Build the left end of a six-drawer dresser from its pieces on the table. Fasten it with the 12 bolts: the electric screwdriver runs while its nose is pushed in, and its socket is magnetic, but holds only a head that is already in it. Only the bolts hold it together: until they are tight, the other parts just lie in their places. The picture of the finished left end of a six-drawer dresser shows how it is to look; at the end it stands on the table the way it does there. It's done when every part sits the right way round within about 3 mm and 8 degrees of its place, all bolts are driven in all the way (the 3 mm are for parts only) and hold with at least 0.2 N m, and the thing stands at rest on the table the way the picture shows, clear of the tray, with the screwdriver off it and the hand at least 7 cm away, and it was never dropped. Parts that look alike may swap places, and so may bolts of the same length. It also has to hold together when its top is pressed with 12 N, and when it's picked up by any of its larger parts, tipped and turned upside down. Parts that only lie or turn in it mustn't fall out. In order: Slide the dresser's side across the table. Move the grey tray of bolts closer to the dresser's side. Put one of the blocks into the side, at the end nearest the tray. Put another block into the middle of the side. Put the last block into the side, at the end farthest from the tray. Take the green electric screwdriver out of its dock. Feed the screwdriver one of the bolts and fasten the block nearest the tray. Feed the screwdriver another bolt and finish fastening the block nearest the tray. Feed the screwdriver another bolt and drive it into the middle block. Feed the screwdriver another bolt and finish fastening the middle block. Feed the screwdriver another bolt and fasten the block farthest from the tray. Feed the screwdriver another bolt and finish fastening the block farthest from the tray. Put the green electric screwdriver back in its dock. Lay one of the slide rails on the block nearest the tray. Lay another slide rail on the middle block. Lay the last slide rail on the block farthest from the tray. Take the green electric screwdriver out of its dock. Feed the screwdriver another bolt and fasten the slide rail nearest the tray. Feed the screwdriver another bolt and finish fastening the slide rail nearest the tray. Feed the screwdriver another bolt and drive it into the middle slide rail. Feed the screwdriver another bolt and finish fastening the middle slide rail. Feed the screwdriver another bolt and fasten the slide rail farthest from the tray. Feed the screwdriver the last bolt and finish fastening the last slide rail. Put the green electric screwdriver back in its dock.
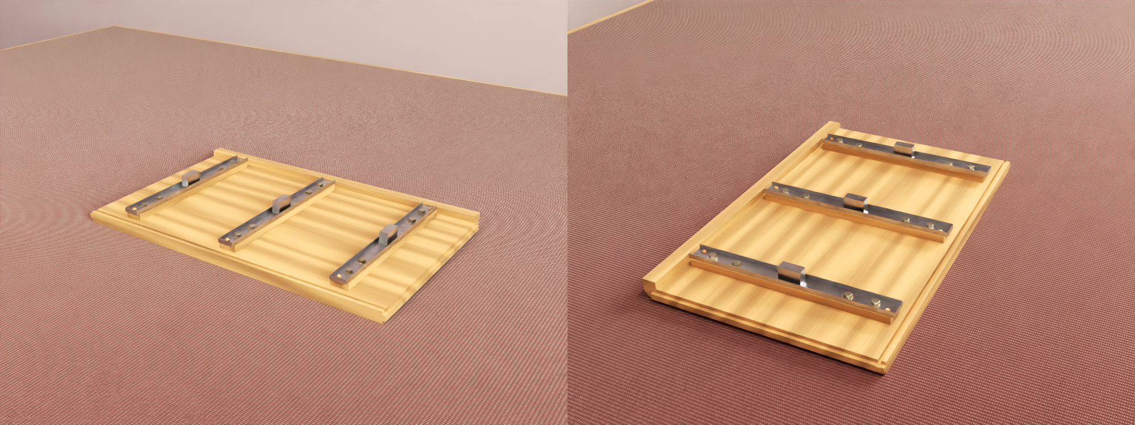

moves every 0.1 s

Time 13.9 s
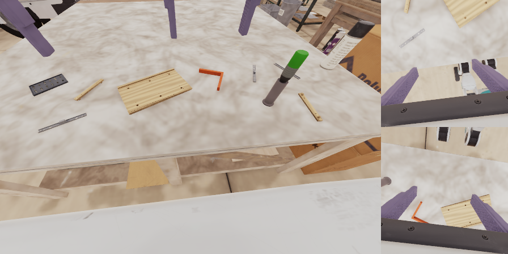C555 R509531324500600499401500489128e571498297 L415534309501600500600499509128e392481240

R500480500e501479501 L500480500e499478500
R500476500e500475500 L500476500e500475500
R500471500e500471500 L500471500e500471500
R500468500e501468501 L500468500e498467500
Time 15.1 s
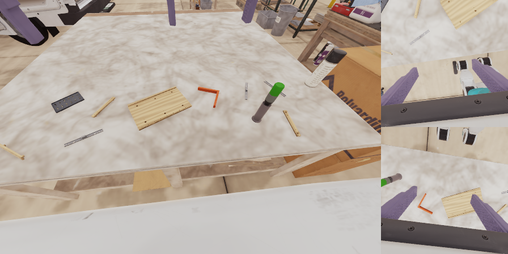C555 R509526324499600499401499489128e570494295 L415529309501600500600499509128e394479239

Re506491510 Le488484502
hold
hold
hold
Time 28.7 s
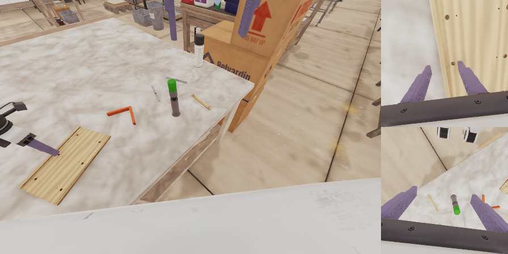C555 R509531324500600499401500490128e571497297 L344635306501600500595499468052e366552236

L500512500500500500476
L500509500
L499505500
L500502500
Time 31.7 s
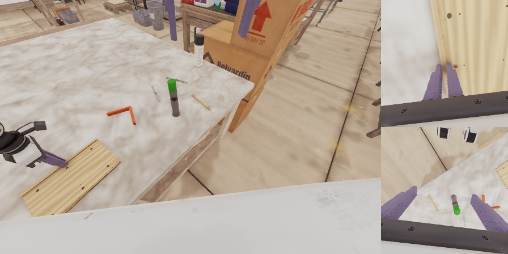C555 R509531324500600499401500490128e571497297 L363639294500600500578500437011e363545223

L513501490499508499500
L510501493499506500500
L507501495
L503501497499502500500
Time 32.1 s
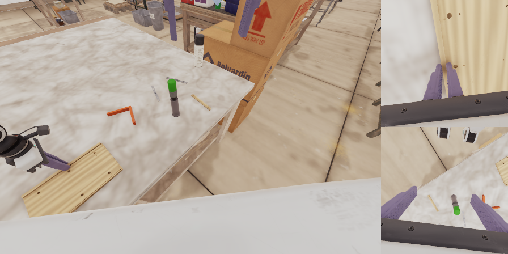C555 R509531324500600499401500490128e571497297 L367639291500600500573499432011e363544221

L501501499
hold
hold
hold
hold
L500501500500501500517
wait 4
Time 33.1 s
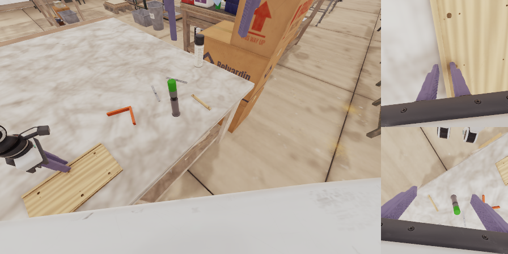C555 R509531324500600499401500490128e571497297 L367639291500600500573499431028e363544221

hold
L500499500
L500495500
L501487500500500500540
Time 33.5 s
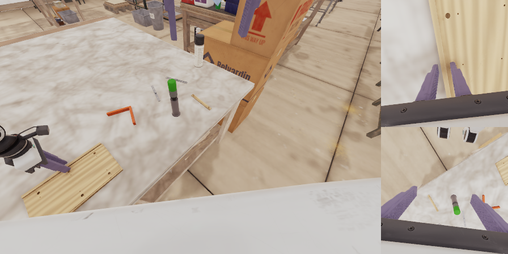C555 R509531324500600499401500490128e572497297 L367637291501600499572499431028e363543220

L504476496500500500540
L509467491500499500540
L515460487500499500540
L517461485500500499540
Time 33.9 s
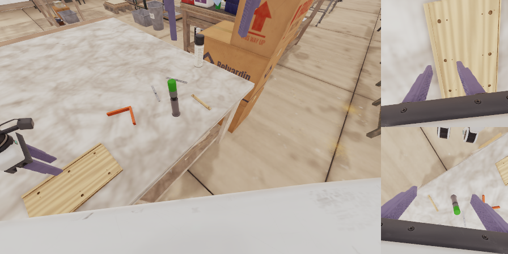C555 R509531324500600499401500490128e571497297 L372622286500600500573500432067e363537214

L514471488500500499540
L508483493499500500540
L503493497499500500540
L501499500500500499524
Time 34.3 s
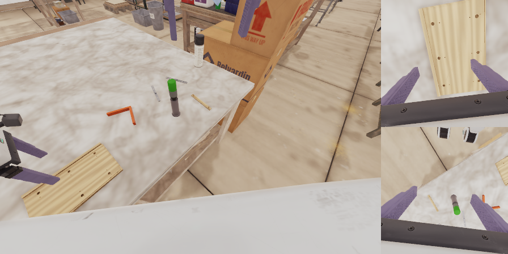C555 R509531324500600499401500490128e571497297 L376615283500600500573499432128e363532210

hold
hold
hold
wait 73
L501500501
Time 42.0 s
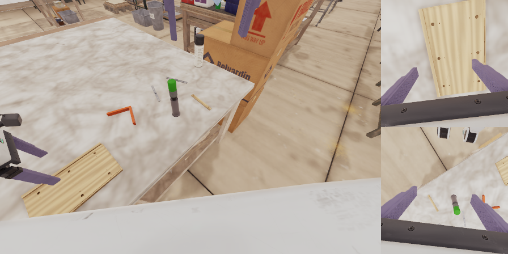C555 R509531324500600499401500490128e571497297 L376616283501600500573499432128e363532210

L506500503500500499500
L514499508500501498500
L523499514500502496500
L532497519500502496500
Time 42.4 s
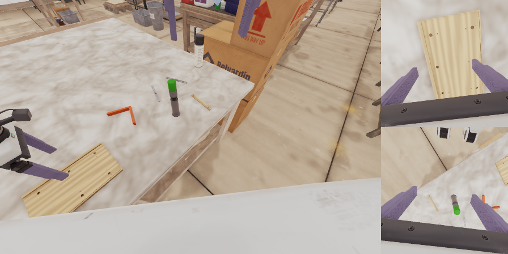C555 R509531324500600499401500490128e571497297 L383615288505600499571496430128e363536214

L538494522500503496500e499517527
L541490523500505497500e501512533
Re499502499 L542486523500506498500e503507537
L540483522500507500500
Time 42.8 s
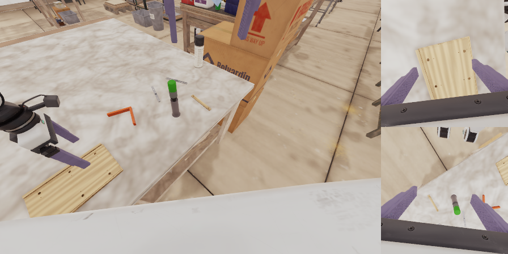C555 R509532324500600499401500490128e572496298 L401611298508600499566493425128e363542228

L538476521500508502500e507497541
Re500499500 L531477517501506503500e508490536
L524483512501505504500
L516485509500504504500e507492523
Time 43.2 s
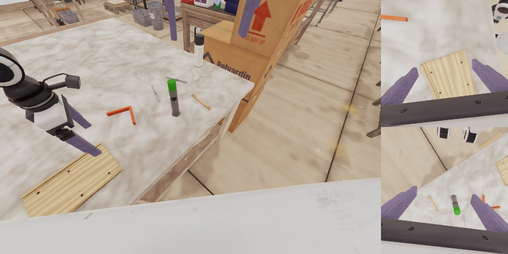C555 R509531324500600499401500490128e571497297 L414602305502600499559498419128e367540244

Re500499500 L510489506500503503500
L505495502e502495507
L502498500
hold
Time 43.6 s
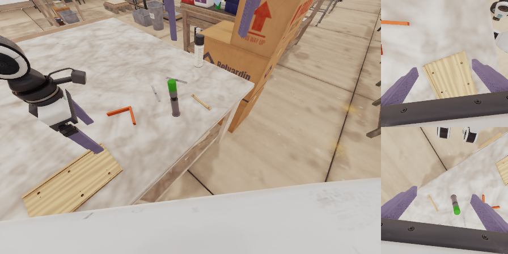C555 R509531324500600499401500490128e572497297 L416599306500600499557499418128e368538248

hold
hold
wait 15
R500501500
R502505500500503500500
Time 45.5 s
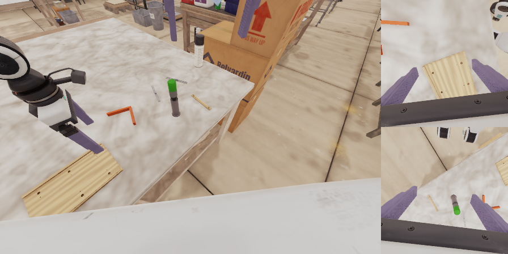C555 R509532324500600499400500490128e572497297 L416599306501600499557499418128e368538248

R504510501500507500500e508499497
R507518503500513500500e514496494
R510526503500519500500e518496493 L500500500
R513535504500525500500
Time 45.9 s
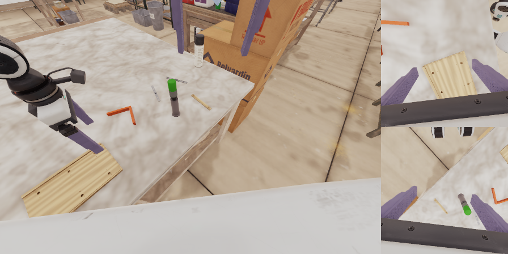C555 R513541325500600500401500514128e577496295 L416599306501600499557499418128e368537248

R516541504500530500500e524510499
R518543505500531501500
R518543505500531501500
R517543505500532500500
